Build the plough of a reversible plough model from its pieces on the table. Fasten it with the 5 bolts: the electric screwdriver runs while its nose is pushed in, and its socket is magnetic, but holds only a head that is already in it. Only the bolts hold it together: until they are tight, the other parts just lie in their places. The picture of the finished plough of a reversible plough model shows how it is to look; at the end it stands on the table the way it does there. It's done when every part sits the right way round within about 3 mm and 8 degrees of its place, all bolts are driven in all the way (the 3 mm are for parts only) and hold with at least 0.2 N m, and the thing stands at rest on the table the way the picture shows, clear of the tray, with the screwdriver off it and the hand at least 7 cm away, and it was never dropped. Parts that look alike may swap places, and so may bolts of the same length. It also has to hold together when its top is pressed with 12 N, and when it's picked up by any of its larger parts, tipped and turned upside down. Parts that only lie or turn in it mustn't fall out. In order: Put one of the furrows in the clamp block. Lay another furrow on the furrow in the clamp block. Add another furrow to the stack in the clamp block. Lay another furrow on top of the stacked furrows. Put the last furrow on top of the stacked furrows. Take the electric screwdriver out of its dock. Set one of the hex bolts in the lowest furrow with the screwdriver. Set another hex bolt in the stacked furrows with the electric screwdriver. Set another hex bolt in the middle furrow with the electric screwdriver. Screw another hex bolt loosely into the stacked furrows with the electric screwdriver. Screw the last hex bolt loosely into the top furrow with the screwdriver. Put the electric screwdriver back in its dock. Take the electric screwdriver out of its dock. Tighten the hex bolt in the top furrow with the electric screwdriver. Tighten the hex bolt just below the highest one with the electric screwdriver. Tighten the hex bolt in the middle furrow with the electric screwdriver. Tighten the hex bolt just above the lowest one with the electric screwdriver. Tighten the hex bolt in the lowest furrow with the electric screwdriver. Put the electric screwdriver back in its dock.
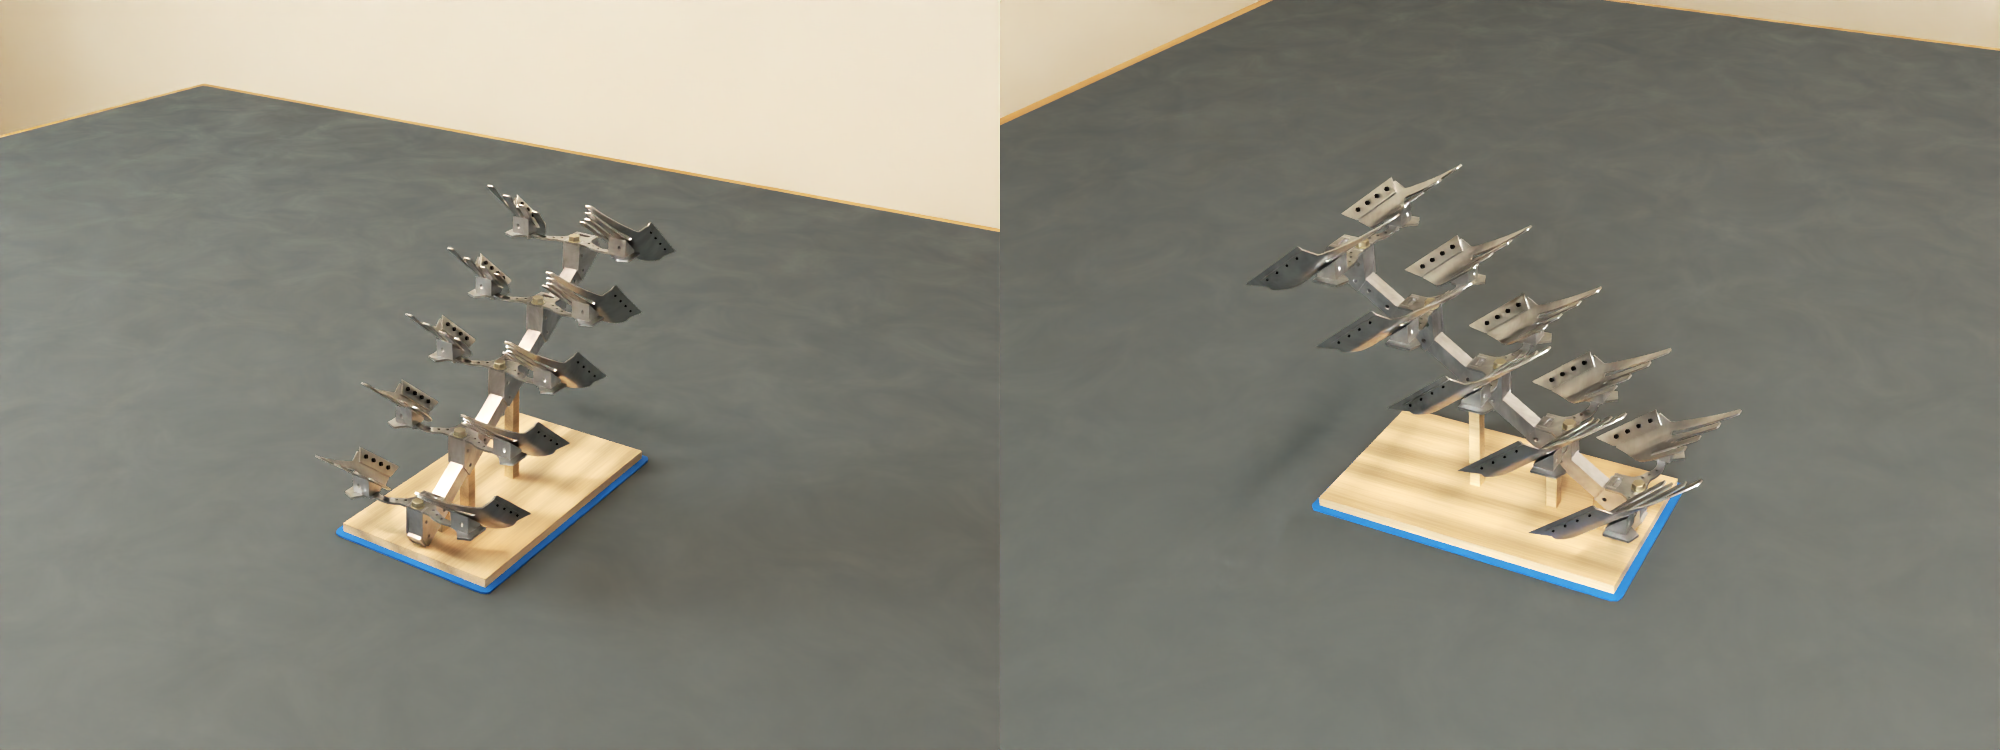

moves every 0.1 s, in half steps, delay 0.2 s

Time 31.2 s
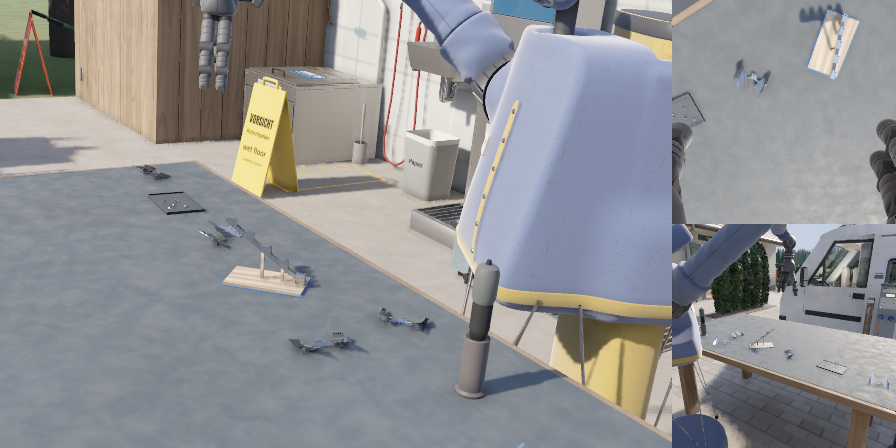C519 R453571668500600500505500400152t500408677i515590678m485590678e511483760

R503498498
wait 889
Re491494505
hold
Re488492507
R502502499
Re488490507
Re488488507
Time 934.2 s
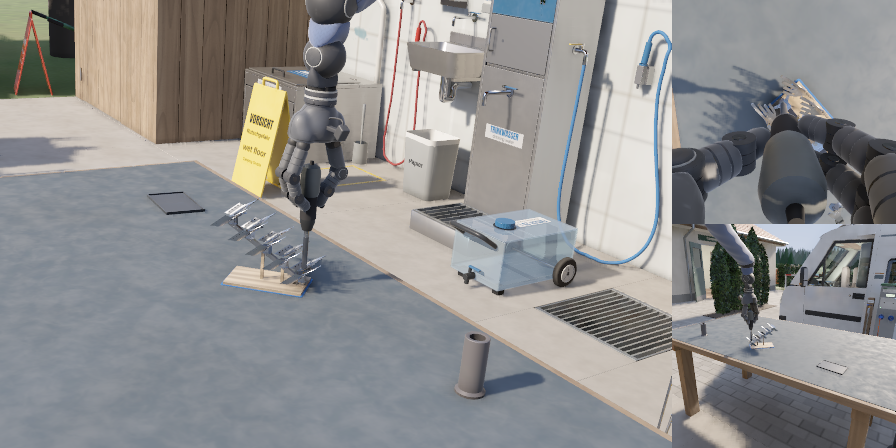C519 R503621635498600498416497445019t500479676i515521678m485520678e569484710

hold
R504498500
R504498500
hold
hold
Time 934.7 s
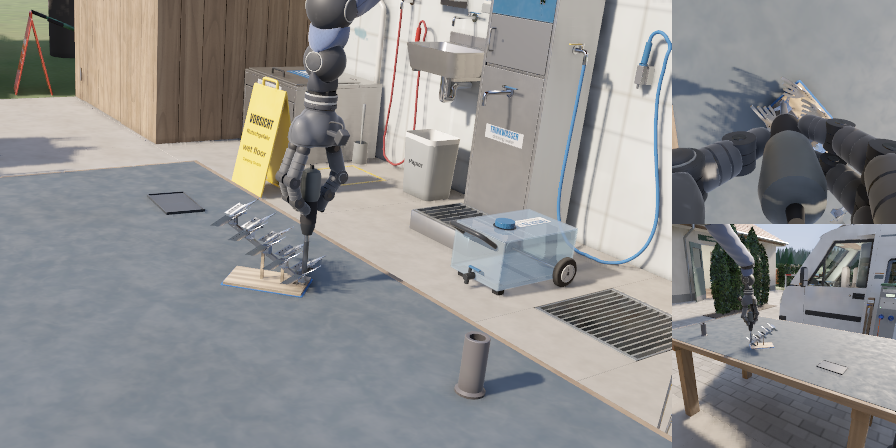C519 R503623635498600498416497445019t500479676i515521678m485520678e569485709

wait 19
R504498500
R504500500
R503502501
R502504499
hold
R504504500
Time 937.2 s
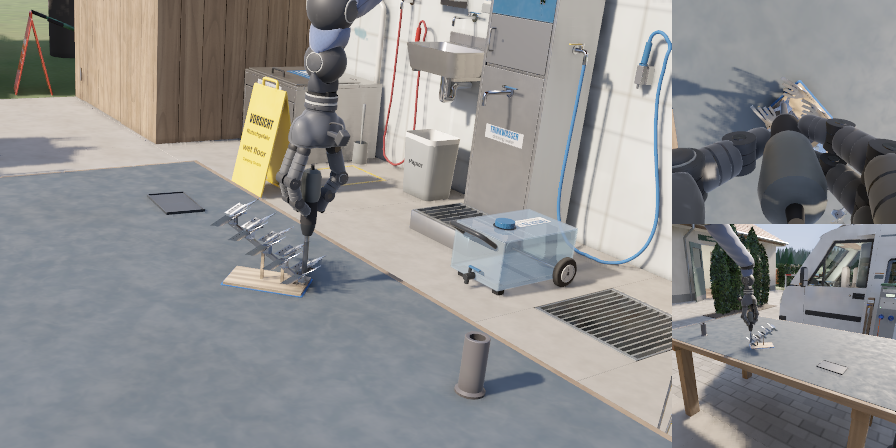C519 R503623635498600498416497445019t500479676i515521678m485520678e569485709

hold
R503502501
hold
hold
hold
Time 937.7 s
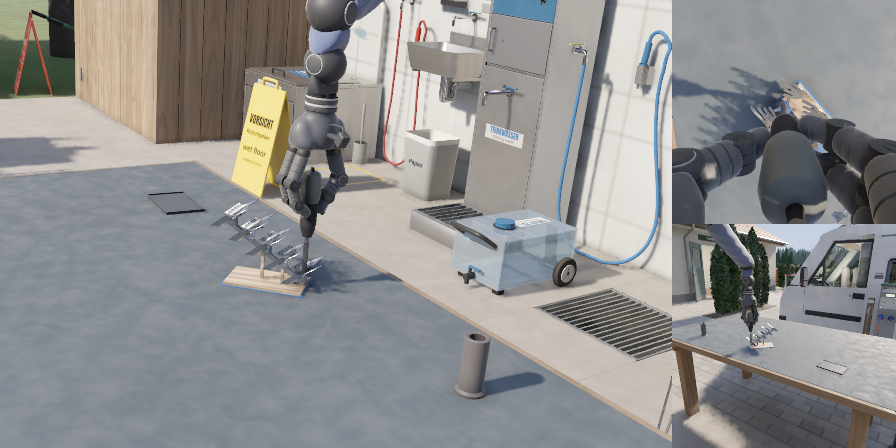C519 R503624635497600498416497445019t500479676i515521678m485520678e569485709

R502502499
hold
R503502501
hold
hold
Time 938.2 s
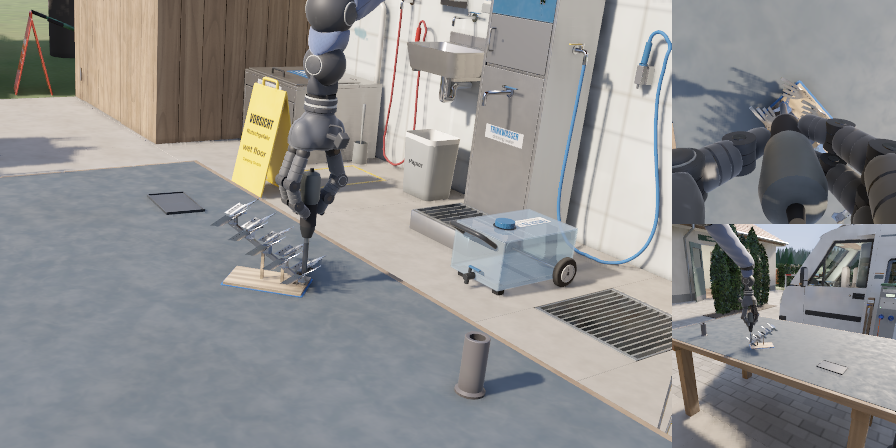C519 R503624635498600498416497445019t500479676i515521678m485520678e569486709

R504502500
hold
hold
R503502501
hold
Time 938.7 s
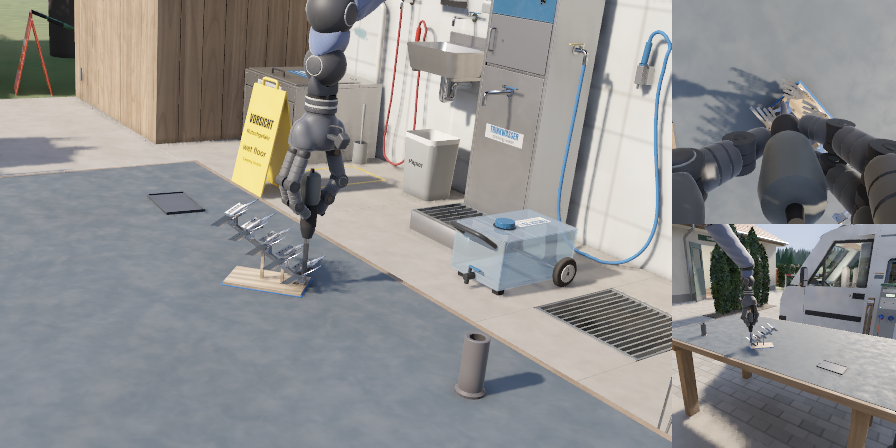C519 R503624635497600498416497445019t500479676i515521678m485520678e569486709

hold
hold
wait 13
R504498500501500502500
R517498497502500511500
R532500495503500521500
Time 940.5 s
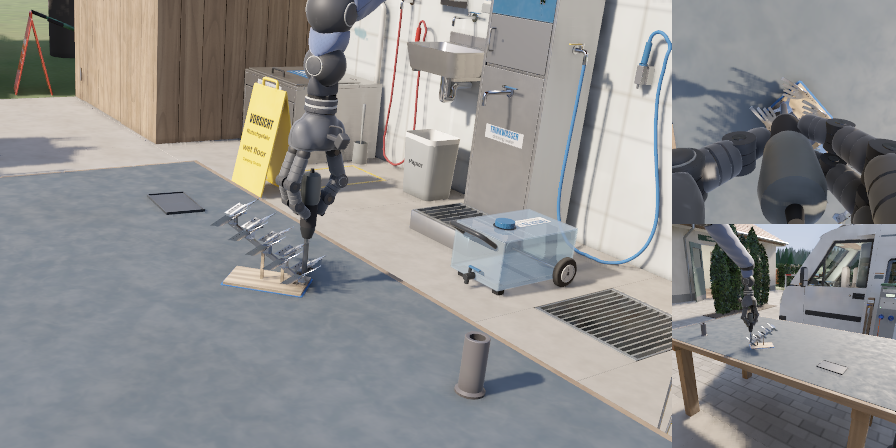C519 R503624635497600498416497445019t500479676i515521678m485520678e569486709

R541504494506500529500
R544506492507500531500
R544508492507500531500
R540512490504500530500e504510507
R534512491504500526500
